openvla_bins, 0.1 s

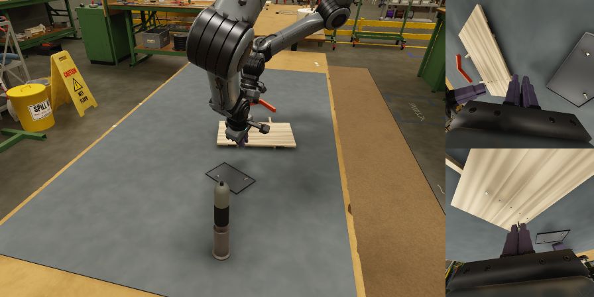R 69 -117 1165, -24 95 22, 78 32 -54, 6. L 70 -25 1032, 16 45 88, -55 78 -29, 9. Base. Camera 626, 1 -84 -54

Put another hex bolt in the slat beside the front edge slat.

125 130 130 133 143 131 0 127 136 119 114 116 102 26 128 128 128
